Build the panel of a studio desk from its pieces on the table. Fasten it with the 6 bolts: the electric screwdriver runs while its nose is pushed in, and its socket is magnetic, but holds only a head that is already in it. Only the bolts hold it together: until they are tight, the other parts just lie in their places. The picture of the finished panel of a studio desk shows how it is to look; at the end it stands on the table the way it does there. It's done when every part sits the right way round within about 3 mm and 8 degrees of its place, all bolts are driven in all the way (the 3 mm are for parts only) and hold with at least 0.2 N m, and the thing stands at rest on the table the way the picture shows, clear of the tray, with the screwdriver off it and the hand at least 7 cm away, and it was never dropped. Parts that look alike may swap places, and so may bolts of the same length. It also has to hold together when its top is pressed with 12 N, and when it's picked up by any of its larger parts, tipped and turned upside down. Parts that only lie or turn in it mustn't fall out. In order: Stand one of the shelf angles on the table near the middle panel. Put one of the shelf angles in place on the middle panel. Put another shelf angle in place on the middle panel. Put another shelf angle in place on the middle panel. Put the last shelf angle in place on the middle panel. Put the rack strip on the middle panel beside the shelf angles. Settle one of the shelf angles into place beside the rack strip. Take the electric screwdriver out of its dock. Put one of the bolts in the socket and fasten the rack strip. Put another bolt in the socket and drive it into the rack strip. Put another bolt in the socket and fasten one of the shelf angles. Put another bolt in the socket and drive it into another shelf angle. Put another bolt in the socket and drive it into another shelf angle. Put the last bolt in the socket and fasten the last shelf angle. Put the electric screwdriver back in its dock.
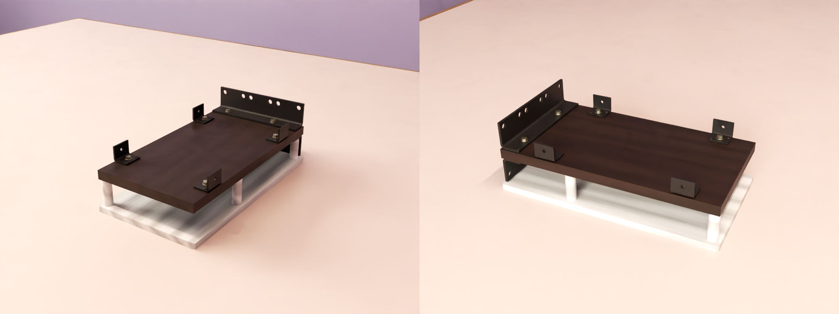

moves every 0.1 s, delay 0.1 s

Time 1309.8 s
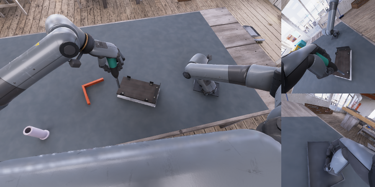C563 R598669345521597515558500419002t518533607i525560609m506544575r487540567e604572294 L470606337500600499407500463025t517473623i525433625m506431624r486439621e387577266

Lm499515494
R500500500 Lm499515494
Rt499499501 Lm499515494
Lm499515494
Rt500502501i500497500 Lm499515494
Rt500504500i500495500 Lm499515494
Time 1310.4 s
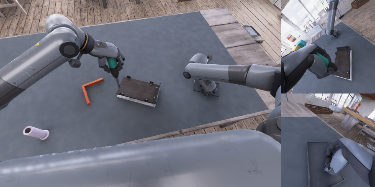C563 R598669345521597515558500418002t517533607i525560609m506544575r487540567e603572294 L470606337500600499407500463025t518473623i525433625m506431624r486439621e386577266

Rt500504500 Lm499515494
R501501499t500504500i500495500 Lm499515494
Rt500503500i500495500 Lm499515494
Rt500503500 Lm499515494
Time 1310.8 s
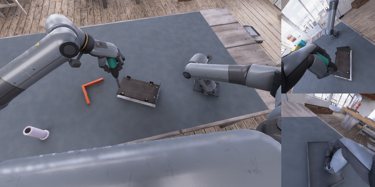C563 R598669345521597515558500418000t517538607i525554609m506544575r487540567e604572294 L470606337500600499407500463025t518473623i525433625m506431624r486439621e386577266

Rt500503500 Lm499515494
Rt500503500 Lm499515494
Rt500500499i500498499 Lm499515494
Ri500497498m500500497r500500498 Lm499515494
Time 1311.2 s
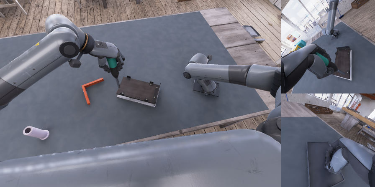C563 R599669345521597515558500418000t517540607i524552609m506544575r487540567e604572294 L470606337500600499407500463025t518473623i525433625m506431624r486439621e386577266

Rt500501499i500496498r500500497 Lm499515494
Rm500500497e500505497 Lm499515494
Rt501503499i500496498m500500497r500500497 Lm499515494
Rm500500497r500500497 Lm499515494
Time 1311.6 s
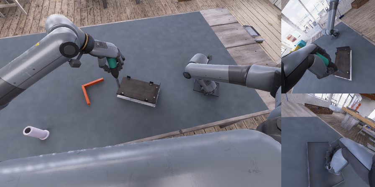C563 R599669345521597515558500418000t517539607i524550609m506544571r487540564e604573293 L470606337500600499407500463025t518473623i525433625m506431624r486439621e386577266

Rm500500497 Lm499515494
Rm500500497r500501498 Lm499515494
Rr500501498 Lm499515494
Lm499515494
Lt505463484m499515494
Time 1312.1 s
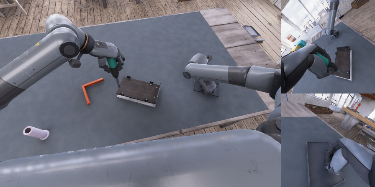C563 R598669345521597515558500418000t517539607i524550609m506544567r487541559e604573293 L470606337500600499407500463025t518473623i525433625m506431624r486439621e386577266

Lm499515494
Lm499515494
Lm499515494
Lm499515494
Lm499515494
Lm499515494
Lm499515494
Lm499515494
Lm499515494
Lm499515494
Lm499515494
Lm499515494
Lt504463484m499515494
Lm499515494
Lm499515494
Lm499515494
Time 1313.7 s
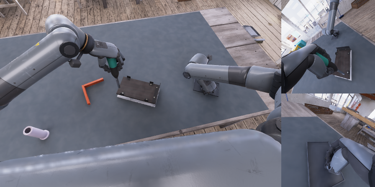C563 R598669345521597515558500418000t517539607i524550609m506544567r487541559e604573293 L470606337500600499407500463025t517473623i525433625m506431624r486439621e386577266

Lt506463484m499515494
Lm499515494
Lm499515494
Lm499515494
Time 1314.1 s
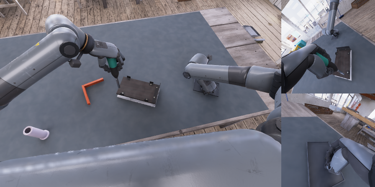C563 R599669345521597515558500418000t517539607i524550609m506544567r487541559e604573293 L470606337500600499407500463025t517473623i525433625m506431624r486439621e386577266

Lm499515494
Lm499515494
Lm499515494
Lm499515494
Lm499515494
Lm499515494
Lm499515494
Lm499515494
Lm499515494
Lm499515494
Lm499515494
Lm499515494
Lm499515494
Lm499515494
Lt506463484m499515494
Lm499515494
Lm499515494
Lm499515494
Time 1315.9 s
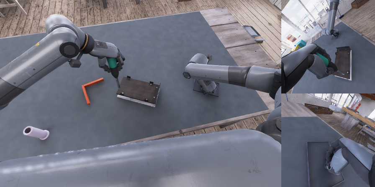C563 R599669345521597515558500418000t517539607i524550609m506544567r487541559e604573293 L470606337500600499407500463025t517473623i525433625m506431624r486439621e386577266

Lm499515494
Lm499515494
Lm499515494
Lm499515494
Lm499515494
Lm499515494
Lm499515494
Lm499515494
Lm499515494
Lm499515494
Lm499515494
Lm499515494
Lm499515494
Lm499515494
Lm499515494
R500497500 Lm499515494
R500490500 Lm499515494
R497483498502497500500 Lm499515494
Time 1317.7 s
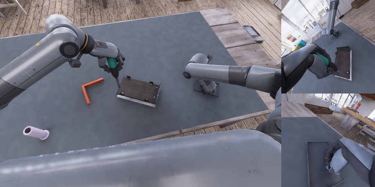C563 R599667345521597515558500418000t517539607i524550609m506544567r487541559e604572293 L470606337500600499407500463025t517473623i525433625m506431624r486439621e386577266

R490479494506491500500 Lm499515494
R484479489511484500500 Lm499515494
R480483485515479501500 Lm499515494
R478486484516477501500 Lm499515494
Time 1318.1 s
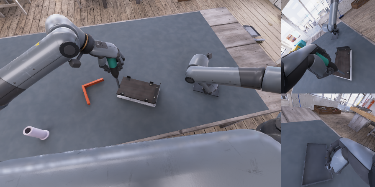C563 R592659342515593533574512434000t517539607i524550609m506544567r487541559e613564286 L470606337500600499407500463025t517473623i525433625m506431624r486439621e386577266

R477487484517476501500 Lm499515494
R476488485517475502500t502503499 Lm499515494
R477489485516475504500 Lm499515494
R477489486516475506500 L506498498500499500500m499515494
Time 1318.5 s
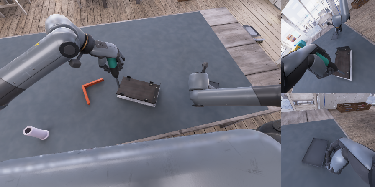C563 R581653336495582558592526470000t517539607i524550609m506544567r487541559e619558277 L470606337500600499407500463025t517473623i525433625m506431624r486439621e386577266

R477491486516475507500 L521497494500495500500m499515494
R477493486516475508500 L535496489501492500500m499515494
R478495487515475511500 L542495487501490500500m499515494
R478497488513474512500 L545494487501489500500m499515494
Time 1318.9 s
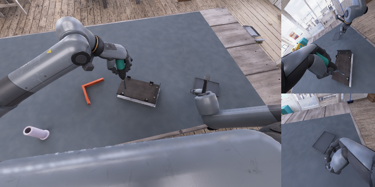C563 R569648330462564567591540513000t518539607i524550609m506544567r487541559e623553268 L483605333500600499411500454025t517473623i525433625m506431624r486439621e391581271

R478498488512474512500 L546494487501489500500m499515494
R479499488511475513500 L545494489500489500500m499515494
R479500488510475515500t501503499 L545494489500489500500m499515494
R479502488508474516500t501504499 L546495488501490500500m499515494
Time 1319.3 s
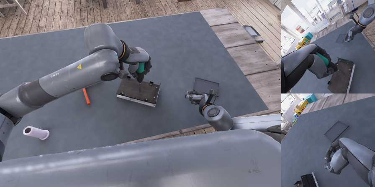C563 R558647324428542556569550551000t518539607i524550609m506544567r487541559e625550263 L503603328500600499420499439025t517473623i525433625m506431624r486439621e405586281

R478504489506474516500 L545494487501490500500m499515494
R478505490504474516500 L543493487501489499500m499515494
R478507492503474516500e493510521 L543494487501489499500m499515494
R478508494501475516500 L542496488500490500500m499515494
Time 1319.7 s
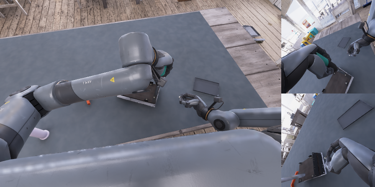C563 R547648318405518526531558575000t518539607i524550609m506544567r487541559e623554267 L522601322500600500431500427025t518473623i525433625m506431624r486439621e423589289

R477507495500474517500t500503499 L536499489500492500500m499515494
R478506495500475516500 L526503489500495500500m499515494
R479505495500478514500 L513507490m499515494
R483504496500483510500i500496498 L504508492m499515494
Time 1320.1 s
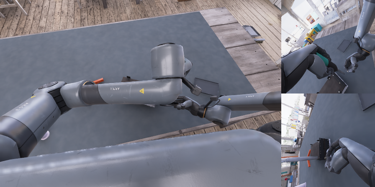C563 R538651314401494491489560579000t517540607i524550609m506544567r487541559e617562279 L533603317499600500438500422025t518473623i525433625m506431624r486439621e435590292

R491502498500491505500 Lm499515494
Lm499515494
Lm499515494
Rt501503498 Lm499515494
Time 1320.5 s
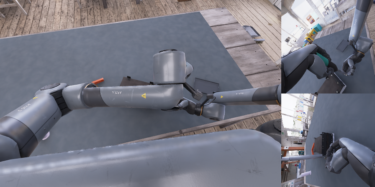C563 R536651313402489483480559578000t517540607i524549609m506544567r487541559e615564282 L534604316500600500438500422025t518473623i525433625m506431624r486439621e435590291

Lm499515494
L499499500m499515494
Lm499515494
Lm499515494
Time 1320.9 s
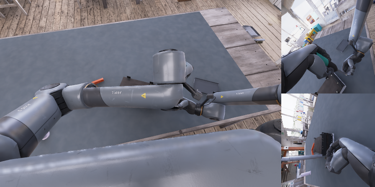C563 R536651314402490483480559578000t517540607i524549609m506544567r487541559e615564282 L534604316500600500437500422025t518473623i525433625m506431624r486439621e435591291

Lm499515494
Lm499515494
Lm499515494
Lm499515494
Lm499515494
Lm499515494
Lm499515494
Lm499515494
Lm499515494
Lm499515494
Lm499515494
Lm499515494
Lm499515494
Lm499515494
Lm499515494
Lm499515494
Lm499515494
Rt502503499 Lm499515494
Lm499515494
Lm499515494
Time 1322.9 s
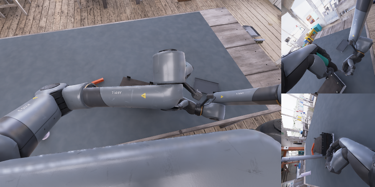C563 R536651314402490483480559578000t517540607i524549609m506544567r487541559e615564282 L534604316500600500437500422025t518473623i525433625m506431624r486439621e435591291

Lm499515494
Lm499515494
Lm499515494
Lm499515494
Lm499515494
Lt504463484m499515494
Lm499515494
Lm499515494
Lm499515494
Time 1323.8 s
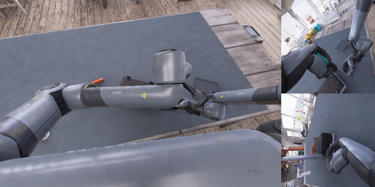C563 R536651314402490483480559578000t517540607i524549609m506544567r487541559e615564282 L534604316500600500437500422025t517473623i525433625m506431624r486439621e435591291

Lm499515494
Lt506463484m499515494
Lm499515494
Lm499515494
L500500498m499515494
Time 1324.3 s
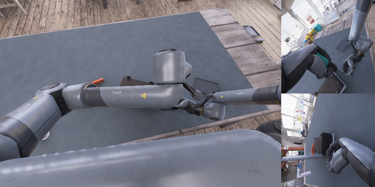C563 R536651314402490483480559578000t517540607i524549609m506544567r487541559e615564282 L534604316500600500437500422025t517473623i525433625m506431624r486439621e435591291

L500501497m499515494
L499501497m499515494
L499501497m499515494
L499502496m499515494
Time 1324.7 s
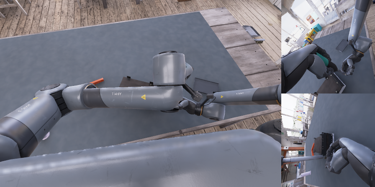C563 R536651314402490483480559578000t517540607i524549609m506544567r487541559e615564282 L534605315500600500438500422025t517473623i525433625m506431624r486439621e435591291

L500503496m499515494
R499499499 L500502497m499515494
L500501499m499515494
L500501500m499515494
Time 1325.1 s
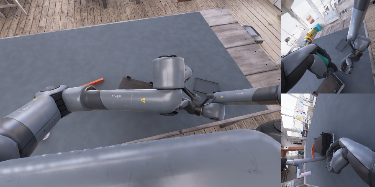C563 R536651313402490483480559578000t517540607i524549609m506544567r487541559e615564282 L534606314500600500437500422025t517473623i525433625m506431624r486439621e435592290

L500501500m499515494
L499501500m499515494
R500499500 L499501499m499515494
L500499500m499515494
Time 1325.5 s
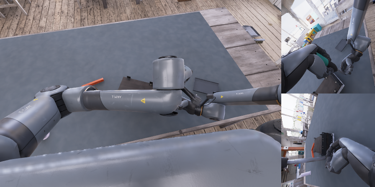C563 R536651313402490483480559578000t517540607i524549609m506544567r487541559e615564282 L534607314500600500438500422025t517473623i525433625m506431624r486439621e434592290

L500498500m499515494
Lm499515494
Lm499515494
Lm499515494
Lm499515494
R500500499 Lm499515494
Lm499515494
Lm499515494
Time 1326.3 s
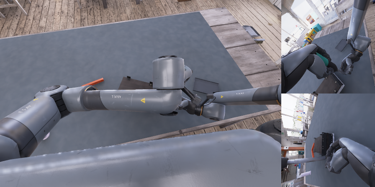C563 R536651313402490483480559578000t517540607i524549609m506544567r487541559e615564282 L534607314500600500437500422025t517473623i525433625m506431624r486439621e434592290

Lm499515494
L499499499500504500500m499515494
L499500499500512500500m499515494
L498499500500517499500m499515494
Rt501503498 L498499500500518499500m499515494
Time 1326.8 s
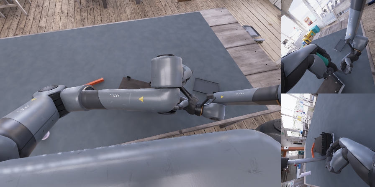C563 R536651313402490483480559578000t517540607i524549609m506544567r487541559e615564282 L534607314500600500429500430025t517473623i525433625m506431624r486439621e431591290

L500499500500518500500m499515494
L500499500500518500500m499515494
L500499499500518500500t506463484m499515494
L498499500500518499500m499515494
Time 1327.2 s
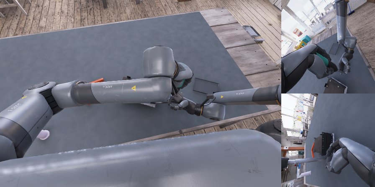C563 R536651313402490483480559578000t517540607i524549609m506544567r487541559e615564282 L534607315500600500412500452025t517473623i525433625m506431624r486439621e427588292

L499499500500519499500m499515494
L500499500500518500500m499515494
L500499500500518500500m499515494
L500500500500518500500m499515494
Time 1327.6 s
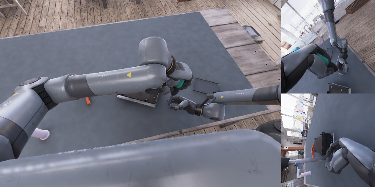C563 R536651313402490483480559578000t517540607i524549609m506544567r487541559e616564282 L534607315501600500402500478025t518473623i525433625m506431624r486439621e425584294

L499500500500518500500m499515494
L499500500500518500500m499515494
L499500501499518500500m499515494
L500499501499518500500m499515494
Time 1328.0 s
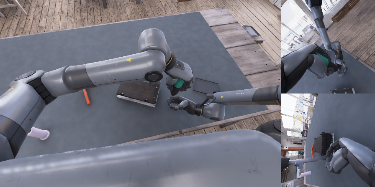C563 R536651313402490483480559578000t517540607i524549609m506544567r487541559e615564282 L534608315501600500400501506025t518473623i525433625m506431624r486439621e425580297

L500499500500518500500m499515494
L500499500500518500500m499515494
L500499500500518500500m499515494
L499499500500518500500m499515495
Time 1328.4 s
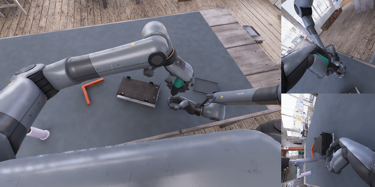C563 R536651313402490483480559578000t517540607i524549609m506544567r487541559e615564282 L535608316501600499404501530025t518473623i525433625m506431624r486439621e428577299

L498500500500513499500m499515495
L500500500500506500500t504463484m499515494
Lm499515494
Lm499515494
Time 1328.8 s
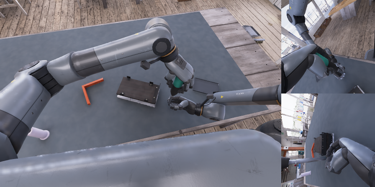C563 R536651313402490483480559578000t517540607i524549609m506544567r487541559e615564282 L535608316501600499412501548025t518473623i525433625m506431624r486439621e431575300

Lm499515494
Lm499515494e502509496
Lm499515494
L500499499m499515494
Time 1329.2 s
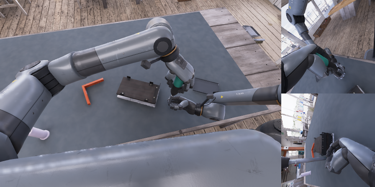C563 R536651313402490483480559578000t517540607i524549609m506544567r487541559e615564282 L535607316501600499412501547025t518473623i525433625m506431624r486439621e432578299

Rm500501499r500501499 Lm499515494
Rt501502499i500498498 Lm499515494
Rm500500501r500500501 Lm499515494
Rt501501500 Lm499515494
Ri500498499m500499502r500499502 Lm499515494
Rm500500502r500499502 Lm499515494
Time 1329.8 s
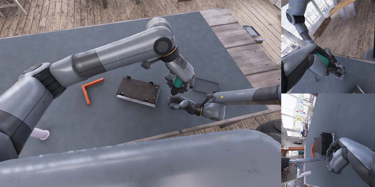C563 R536651313402490483480559578000t517540607i524550609m506544567r487542560e615564282 L535607316501600499412501547025t517473623i525433625m506431624r486439621e432578299

Ri500499499m500500502 Lm499515494
Rm500500502r500500502 L500498500m499515494
Rt501500500m500500502 L499494500m499515494
L499489499m499515494
Rr500500501 L500489499m499515494
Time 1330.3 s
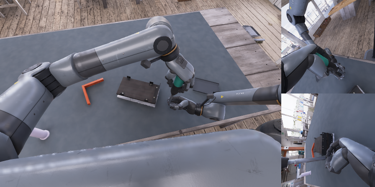C563 R536651313402490483480559578000t517540608i524549608m506544571r487541563e615564282 L535605316501600499412501547025t517473623i525433625m506431625r486439621e432577300

Rm500500501 L501492499m499515494
L501496500m499515494
L500500501m499515494
Lm499515494
